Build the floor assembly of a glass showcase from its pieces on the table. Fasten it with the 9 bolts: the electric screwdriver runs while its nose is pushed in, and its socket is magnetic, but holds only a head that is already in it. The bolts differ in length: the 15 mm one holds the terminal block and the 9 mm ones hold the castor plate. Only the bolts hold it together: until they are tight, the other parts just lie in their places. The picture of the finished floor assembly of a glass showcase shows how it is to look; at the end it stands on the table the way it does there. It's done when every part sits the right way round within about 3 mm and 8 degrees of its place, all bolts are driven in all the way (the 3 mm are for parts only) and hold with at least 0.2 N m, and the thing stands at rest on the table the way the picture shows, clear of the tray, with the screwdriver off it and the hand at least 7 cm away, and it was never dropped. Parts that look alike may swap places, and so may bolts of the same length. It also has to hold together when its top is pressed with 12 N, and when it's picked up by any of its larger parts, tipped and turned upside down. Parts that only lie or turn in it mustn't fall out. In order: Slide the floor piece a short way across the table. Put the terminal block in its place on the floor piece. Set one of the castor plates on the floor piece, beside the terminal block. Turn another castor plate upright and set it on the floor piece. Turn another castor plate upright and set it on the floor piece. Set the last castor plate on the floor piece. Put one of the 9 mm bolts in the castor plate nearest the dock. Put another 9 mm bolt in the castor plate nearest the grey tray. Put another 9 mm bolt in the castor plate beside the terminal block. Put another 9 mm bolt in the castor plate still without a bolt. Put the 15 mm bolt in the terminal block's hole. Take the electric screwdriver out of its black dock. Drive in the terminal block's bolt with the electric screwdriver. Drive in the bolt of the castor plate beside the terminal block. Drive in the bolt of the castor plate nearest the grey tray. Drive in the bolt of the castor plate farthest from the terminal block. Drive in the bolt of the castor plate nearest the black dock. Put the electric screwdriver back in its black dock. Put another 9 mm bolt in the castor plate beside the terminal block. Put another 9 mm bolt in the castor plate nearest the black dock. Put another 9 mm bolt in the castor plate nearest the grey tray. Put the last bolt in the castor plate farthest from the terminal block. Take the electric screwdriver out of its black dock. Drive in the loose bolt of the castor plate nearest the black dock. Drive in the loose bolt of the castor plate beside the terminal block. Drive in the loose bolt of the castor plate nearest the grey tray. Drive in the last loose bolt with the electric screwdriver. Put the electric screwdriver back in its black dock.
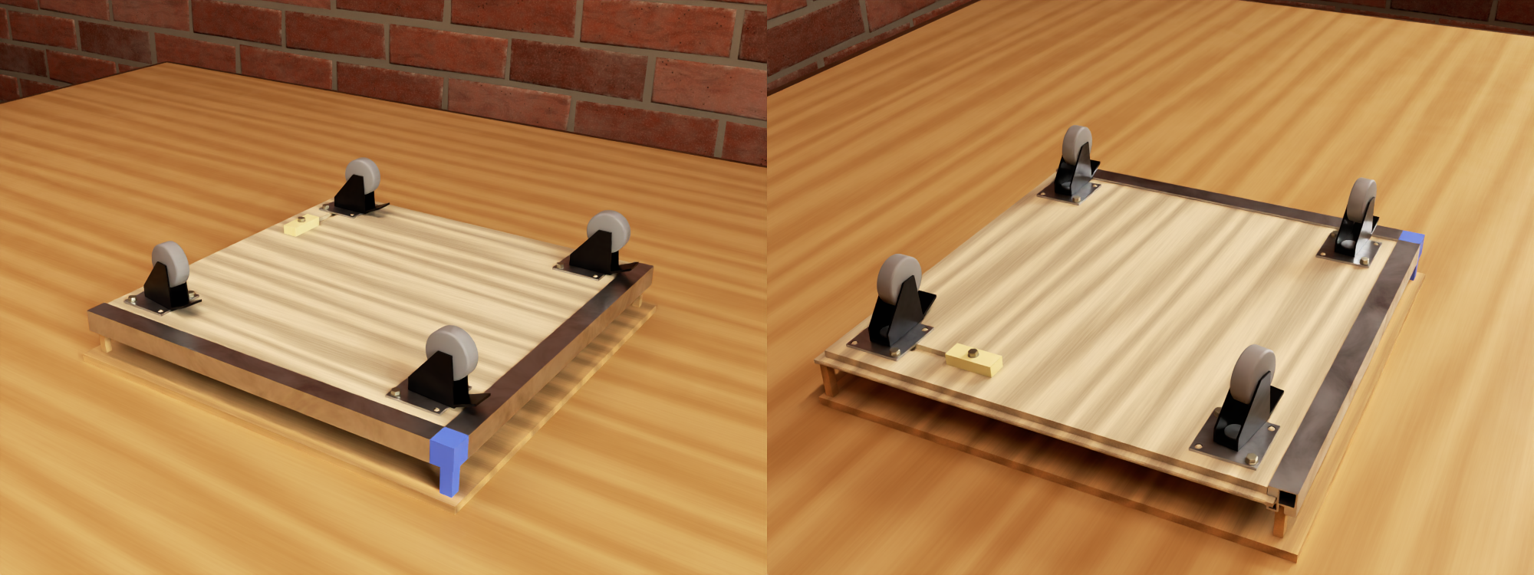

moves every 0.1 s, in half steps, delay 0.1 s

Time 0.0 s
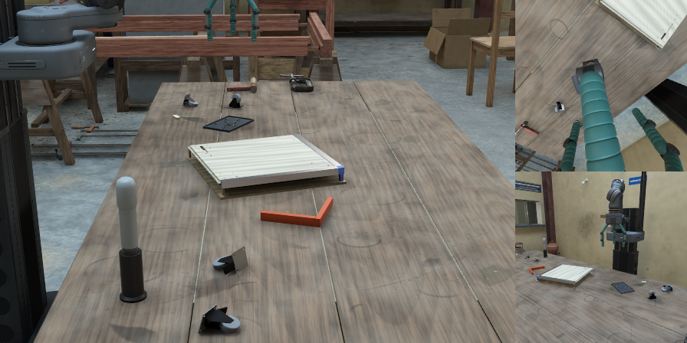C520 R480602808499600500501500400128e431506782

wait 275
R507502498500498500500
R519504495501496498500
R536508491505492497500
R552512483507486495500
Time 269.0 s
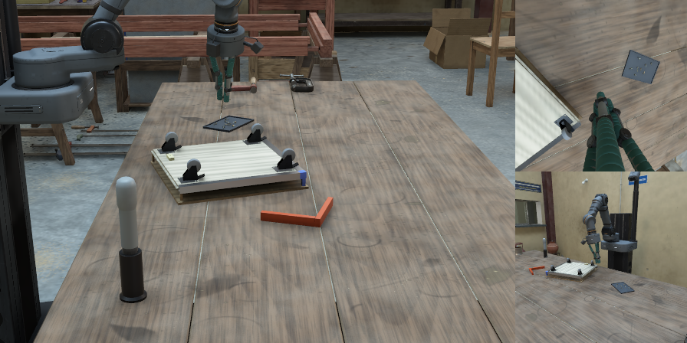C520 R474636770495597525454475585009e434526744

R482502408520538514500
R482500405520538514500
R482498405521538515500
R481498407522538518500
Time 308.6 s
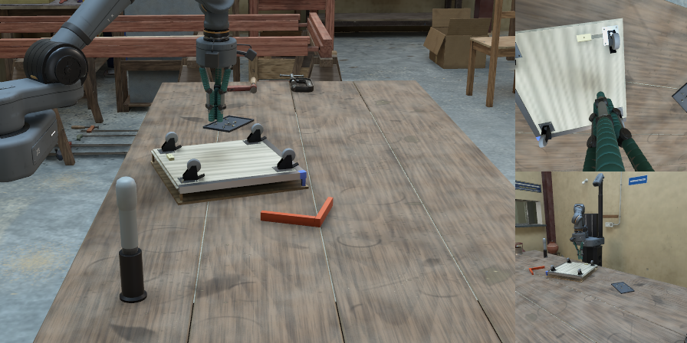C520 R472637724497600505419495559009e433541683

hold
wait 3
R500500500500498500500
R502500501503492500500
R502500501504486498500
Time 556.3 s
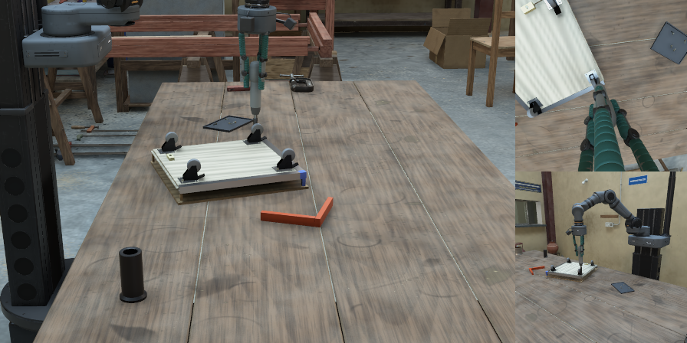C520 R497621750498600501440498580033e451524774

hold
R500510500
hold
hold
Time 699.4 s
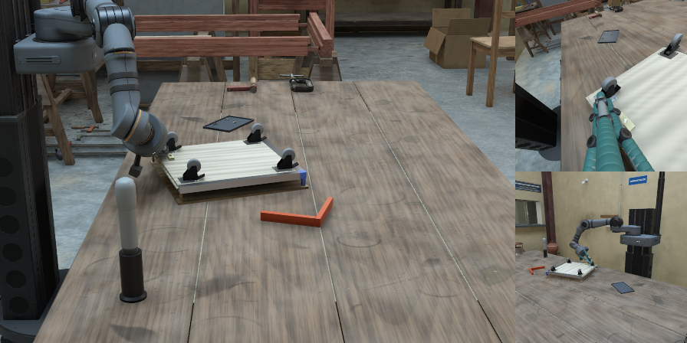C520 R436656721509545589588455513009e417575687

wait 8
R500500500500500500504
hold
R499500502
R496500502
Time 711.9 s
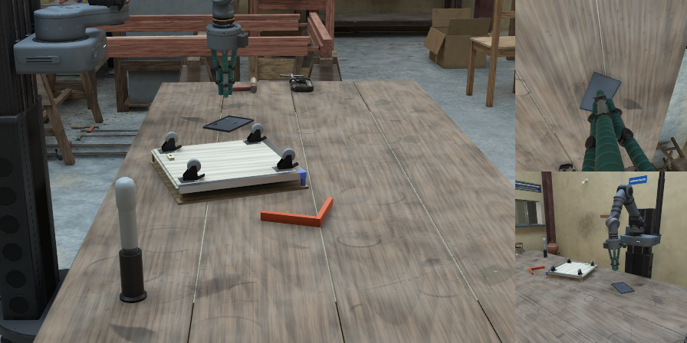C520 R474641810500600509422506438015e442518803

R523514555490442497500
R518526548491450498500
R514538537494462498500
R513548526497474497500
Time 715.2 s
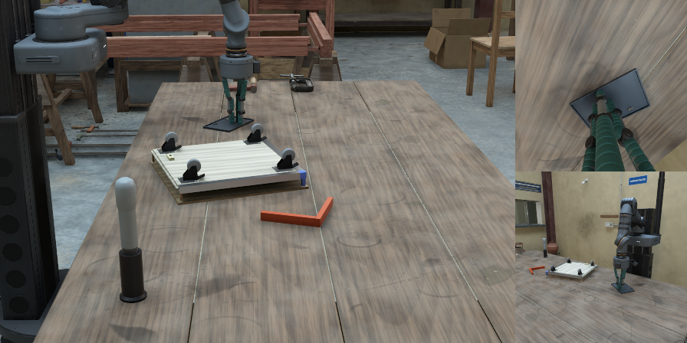C520 R481667825499600500474500404015e456540819

R500500500
hold
hold
hold
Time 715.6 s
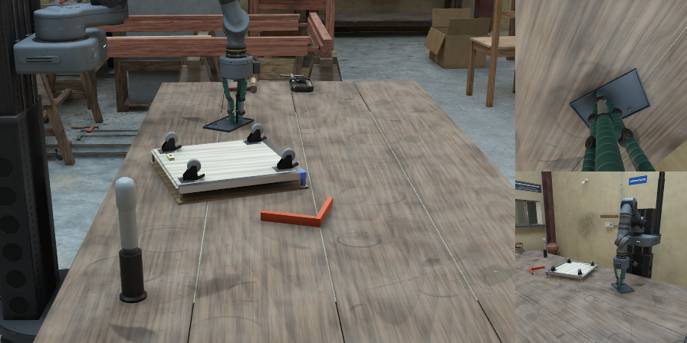C520 R481667825500600500474500404015e456540819

hold
hold
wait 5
R499500502500500500496
hold
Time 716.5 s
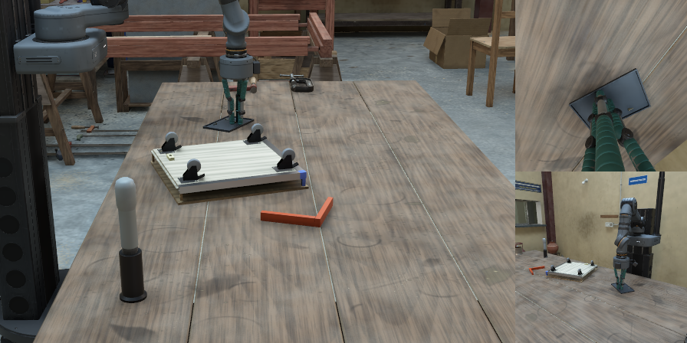C520 R481667825499600500474500404015e456540819

R500500500500500500496
hold
hold
hold
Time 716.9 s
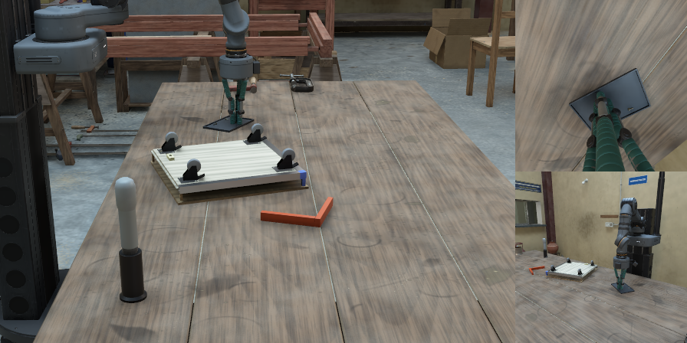C520 R481667825499600500474500404009e456540820

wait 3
R500496500
R500490500
R500486500
R500478500
R500466500
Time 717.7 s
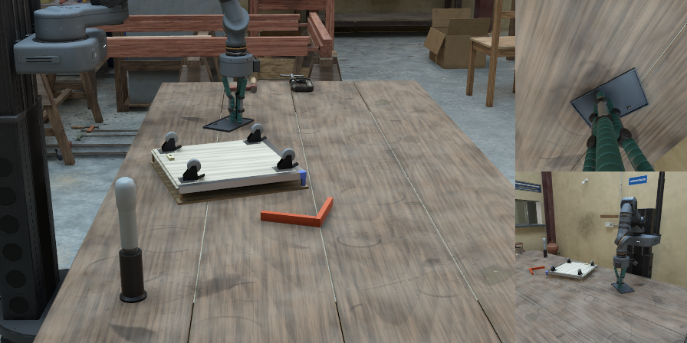C520 R481666825500600500474500404009e456539819

R500452500
R500442500
R498434499
R500430500
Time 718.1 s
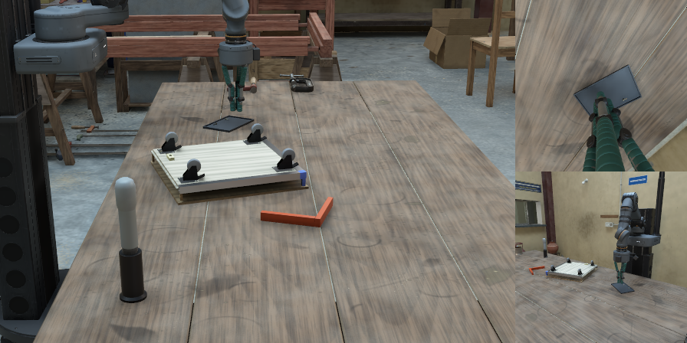C520 R481655825500600501474500404009e451531818

R500432500
R497438500
R497454500
R500478500
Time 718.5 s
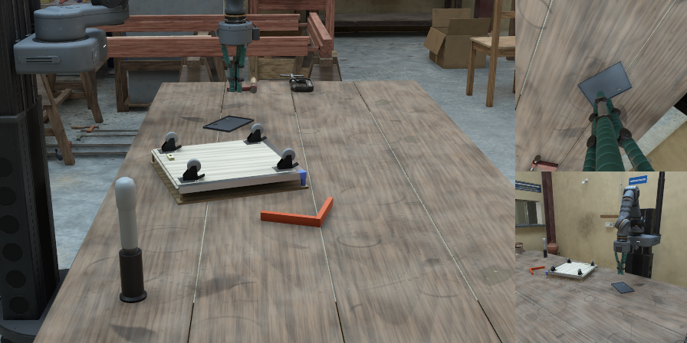C520 R481640825500600501474501404009e444521816

hold
hold
hold
hold
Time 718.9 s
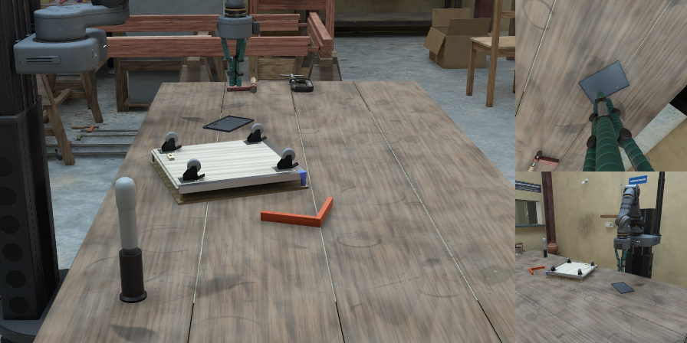C520 R481638825500600501474500404009e443519816

hold
hold
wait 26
B500499500
B500493500
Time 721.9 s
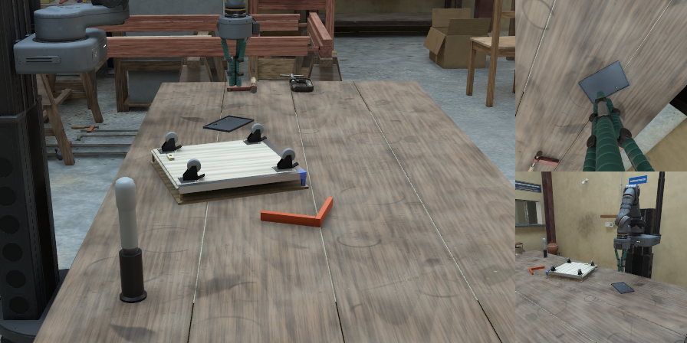C520 R481638825499600501474500404009e443520816

B500482500
B500470500
B501459500
B501450499
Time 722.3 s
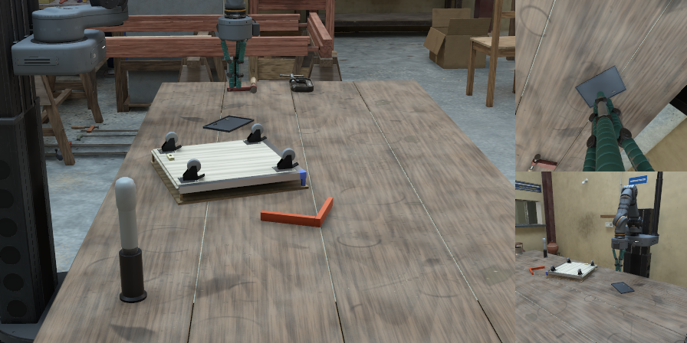C520 R481638818499600500474500404009e443520809

B500443499
B500439500
B501437500
B501438500
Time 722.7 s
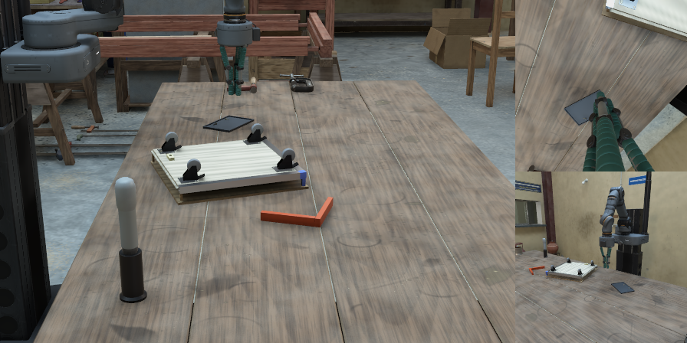C520 R481638793499600500474500404009e443520784

B500440499
B500445499
B501451500
B501460500
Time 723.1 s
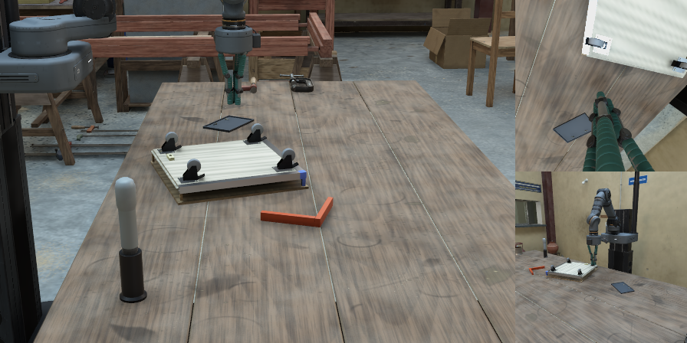C520 R482638766499600501473501404009e444520757

B500471500
B500483500
hold
hold
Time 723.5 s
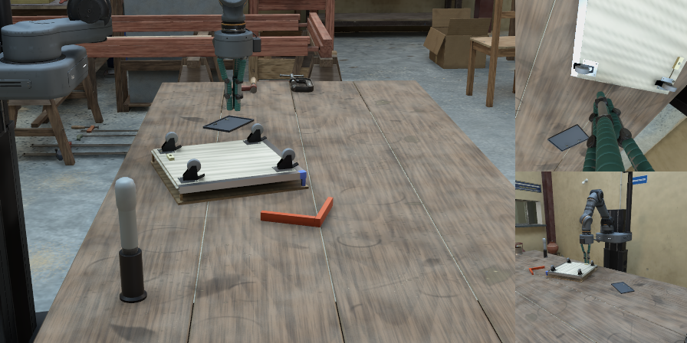C520 R482637752499600501473501404009e444519743

hold
hold
hold
hold
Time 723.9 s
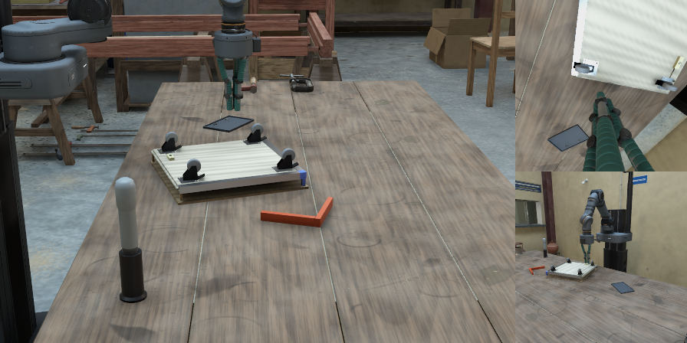C520 R482638753499600500473500404009e444520744

hold
hold
hold
hold
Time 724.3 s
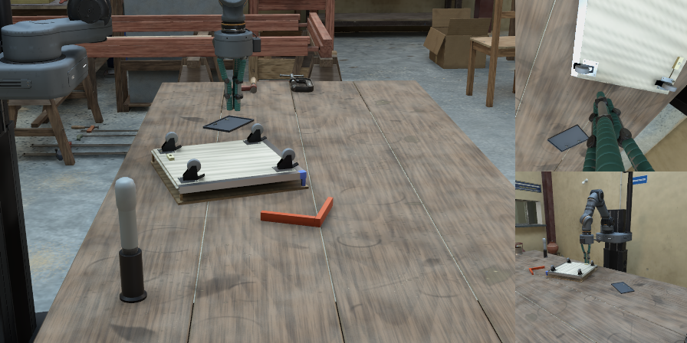C520 R482638752499600501473500404009e444520744

hold
R500500497500504500500
R498498493503510500500
R494498485506518499500
R492500475509530502500
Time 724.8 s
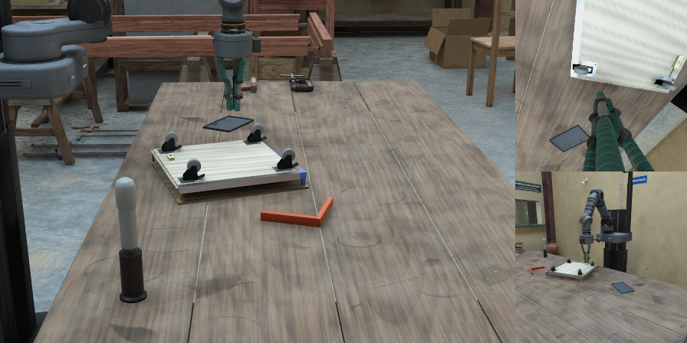C520 R482637752500600501470501405009e444519743

R489500466513542503500
R489498457515552504500
R487496453516558505500
R485494452518562510500
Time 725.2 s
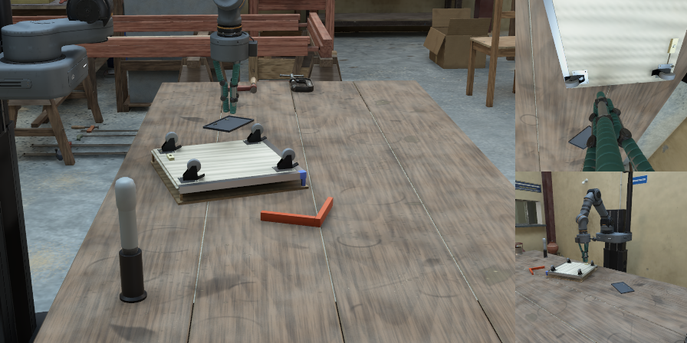C520 R480637744500600510442508419009e444517735

R485496449518564512500
R485500449519564515500
R485500449517562517500
R486500447519562518500
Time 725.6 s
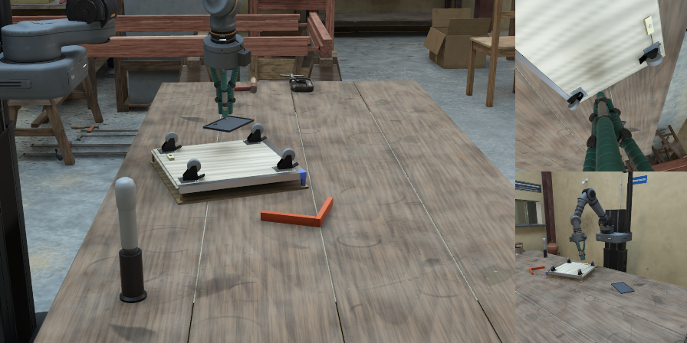C520 R477636733499597524410510457009e444516721

R485500446518562520500
R483500448518560522500
R483500448518558525500
R485498446517558527500
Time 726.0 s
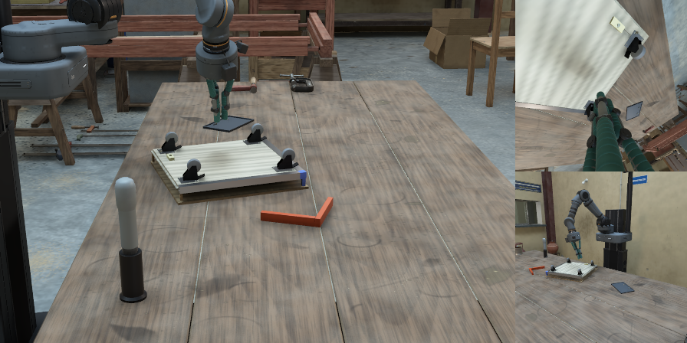C520 R474636722500593538400498504009e445517706

R483498448517558530500
R485496452517556530500
R485498452518556532500
R485500452518554535500
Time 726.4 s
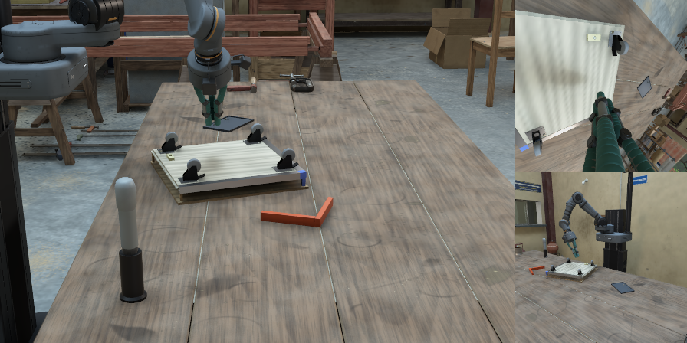C520 R471636710500587550414474545009e446520689

R485500449517552537500
R483498448518552538500
R483498448517552540500
R483500448517550542500
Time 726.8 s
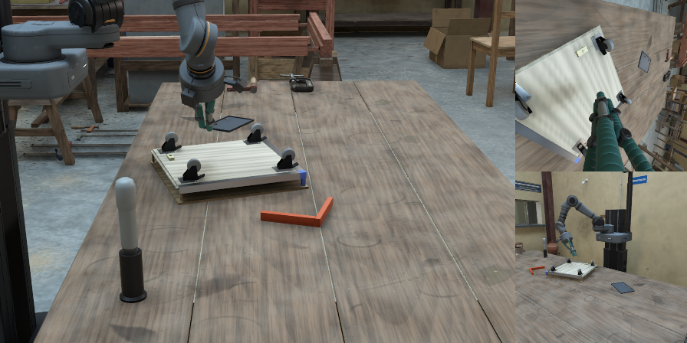C520 R467635699499579562450446568009e446526673

R484500451519548544500
R485500452517546545500
R485500452516544547500
R485500452518542548500
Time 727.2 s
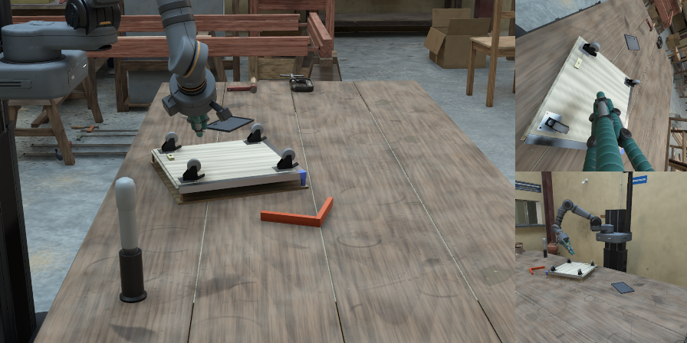C520 R464635688499569572498428569009e444533657

R485498452518542548500
R484498451516540549500
R484500451517538552500
R485502452517536552500
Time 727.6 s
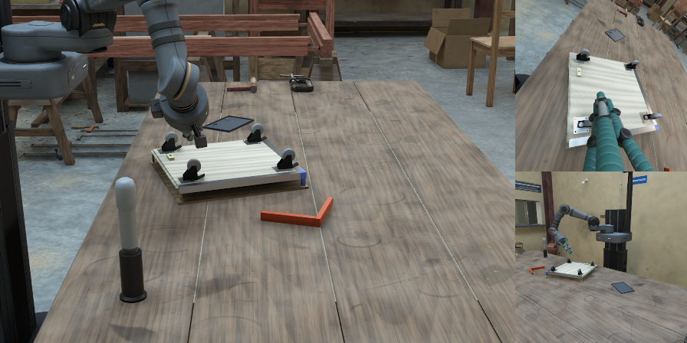C520 R460634677500558581546428552009e441542643

R489510457515530548500
R489520466513524541500
R492532475510518532500
R494542482506512521500
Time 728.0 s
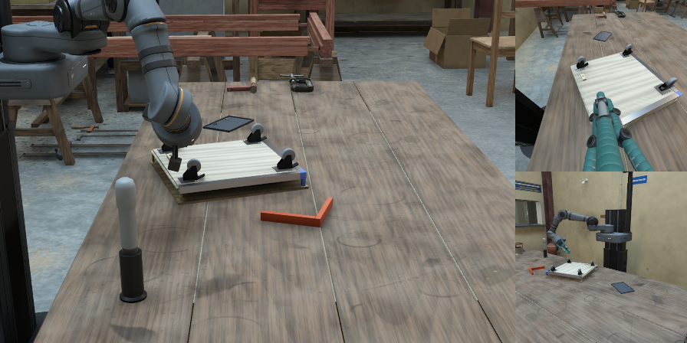C520 R457637667499548588580447530009e438554632

R497550487504508511500
R501554496
R500550500
R500538500497500500500
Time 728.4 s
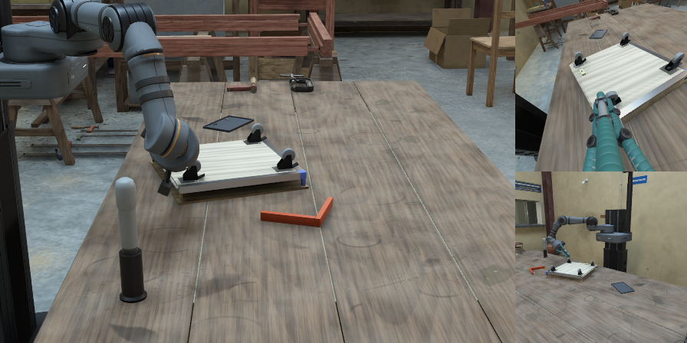C520 R457646664500544590587455522009e437568628

R501524498
R501514498
R498508499
hold
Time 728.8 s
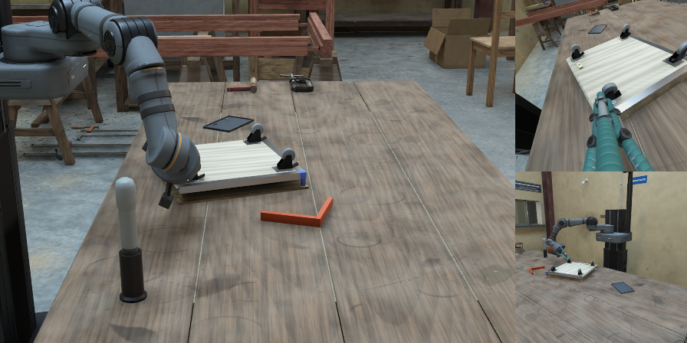C520 R457653664500544590587455523009e437573628

R500500500
hold
hold
hold
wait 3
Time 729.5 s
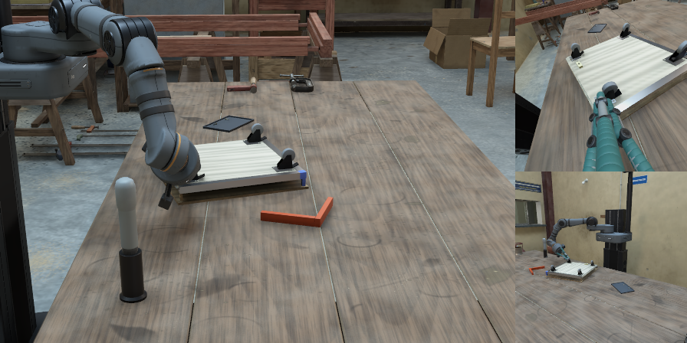C520 R457654664500545589587455523009e437573628

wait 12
R499502502
R495506503
R495510503
R497510500
R500508500
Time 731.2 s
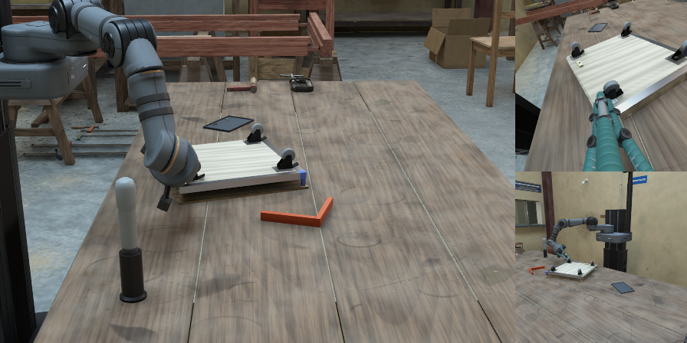C520 R456655665500545589587455523009e437574628

hold
R500502500
R500504500
hold
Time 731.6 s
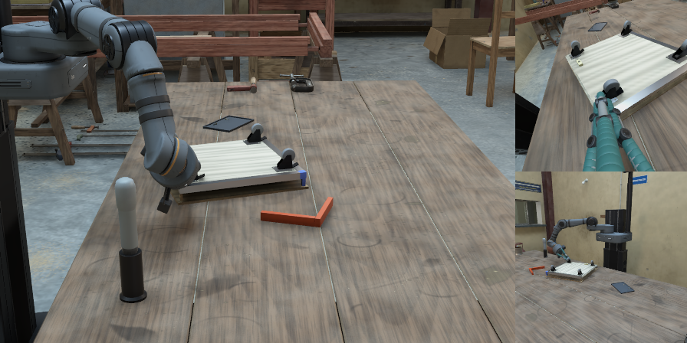C520 R456656665500545589587455523009e437575628

hold
R502500501
hold
hold
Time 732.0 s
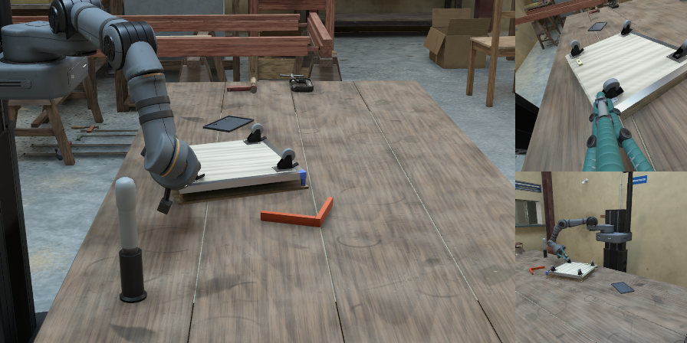C520 R456656665500545589587455523009e437575628

hold
hold
R500500503
hold
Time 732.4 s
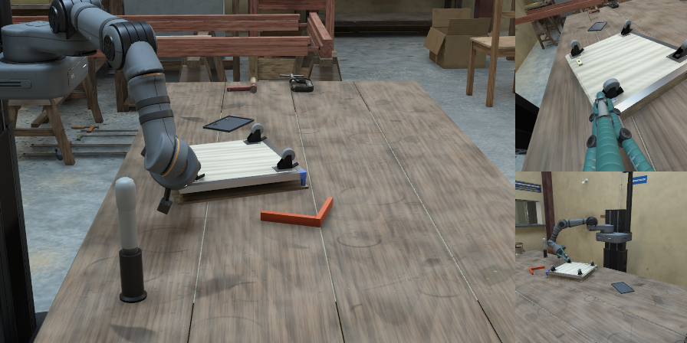C520 R456656665500545589587455523009e437575628

R500502500
hold
hold
hold
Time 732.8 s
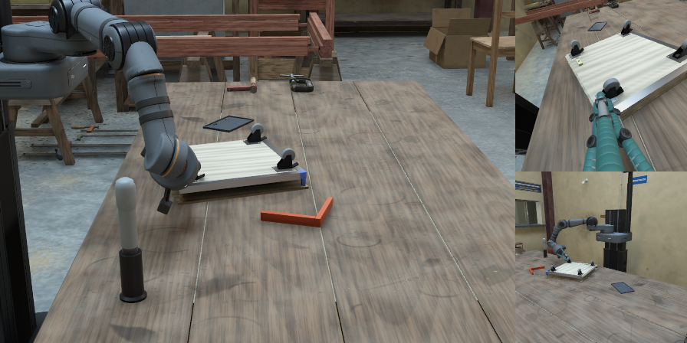C520 R456657665500545589587455523009e437575628

hold
hold
hold
hold
hold
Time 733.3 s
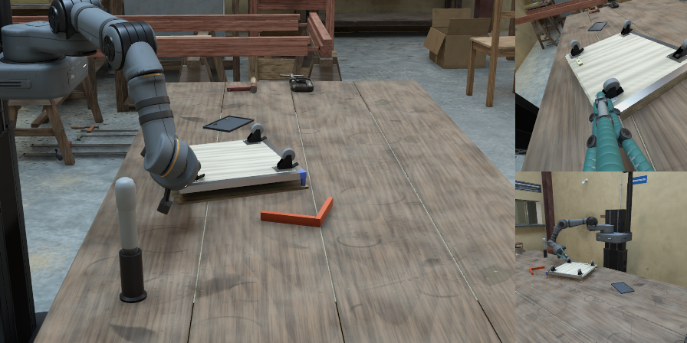C520 R456657665500545589587455523009e437575628

hold
hold
R500500500500500500504
hold
hold
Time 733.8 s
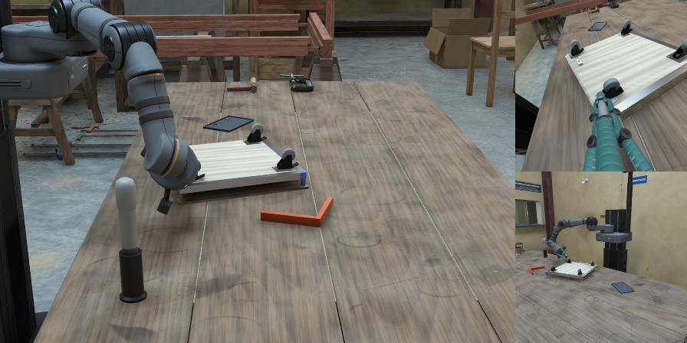C520 R456656665500545589587455523010e437575628

R497500500
R492500501
R492502501
R494502498
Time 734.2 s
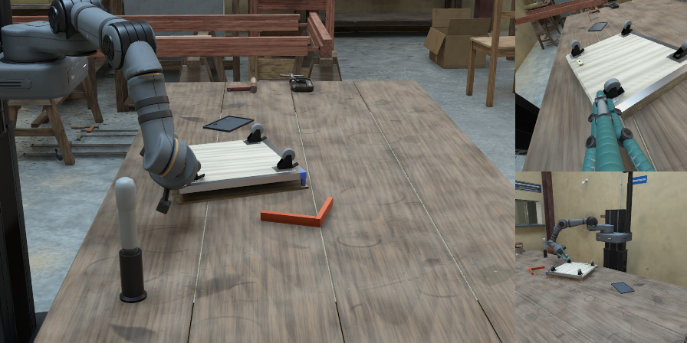C520 R455656665500545589586455522014e437575627

R495500496
R497498495
R496494492
R496492489
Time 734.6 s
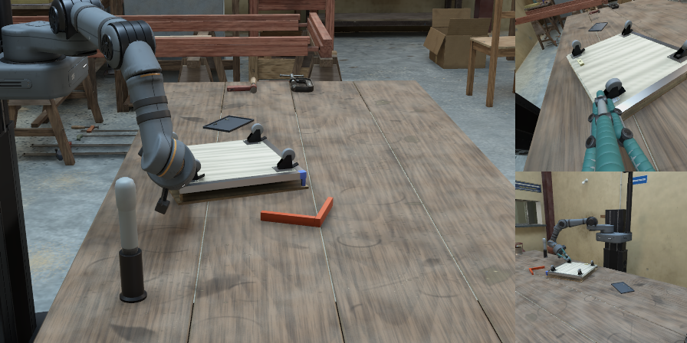C520 R455656665500545590586455522014e436575627

R499486489
R503480490
R502468494496500502500
R504456498490500500500
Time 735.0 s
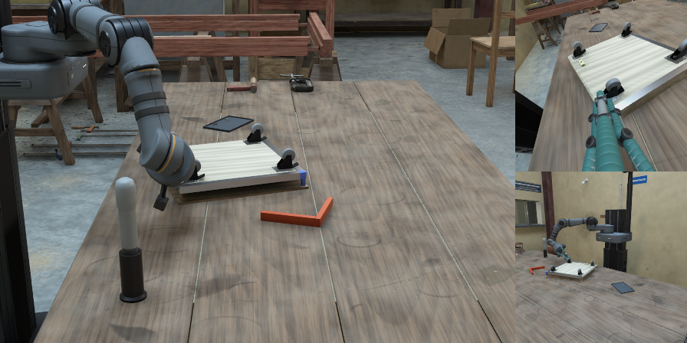C520 R454653662500545589586455523013e436572626

R506446499477500499500
R504442501469498500500
R503444503466498501500
R503452503466498501500
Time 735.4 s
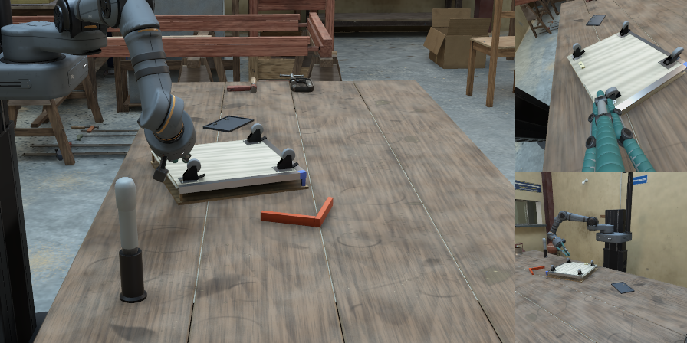C520 R455642662500559581587459529013e436552633

R500460503469498500500
R500470503476498501500
R499484502486500501500
hold
